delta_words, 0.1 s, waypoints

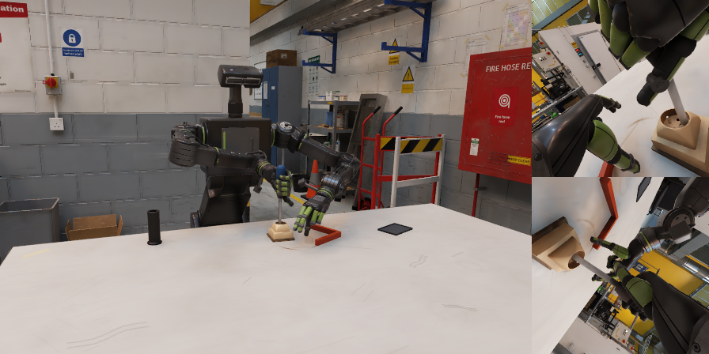R 46 302 1259, -12 24 -96, 99 15 -9, 0, tips 66 96 78, 21 41 85, 5 38 80, -11 35 76, -28 43 74. L 126 419 1232, -34 88 -32, 33 43 84, 96, tips 15 11 123, 23 -104 125, 6 -104 125, -10 -40 66, -21 -40 60. Base. Camera 468, 0 19 98, 100 -1 0

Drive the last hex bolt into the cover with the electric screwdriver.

R near 2 tipaway 1t498500501i500499493m500501494r500500494l500501498 L near 1 tipaway 0t500500500i501501501m500499499l500500500 B500499500
